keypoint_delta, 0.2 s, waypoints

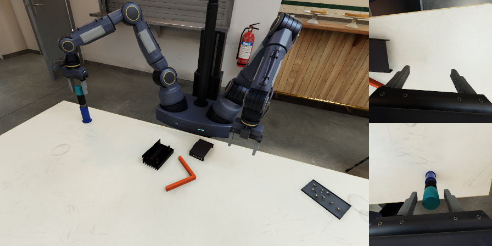R -496 477 917, 0 100 0, -94 0 33, 60. L 273 551 631, 0 100 -1, 87 0 -50, 92. Base. Camera 1420, 3 57 82, 100 -6 0

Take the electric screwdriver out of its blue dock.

R500519500499500501499500500 L500500500 B500500500
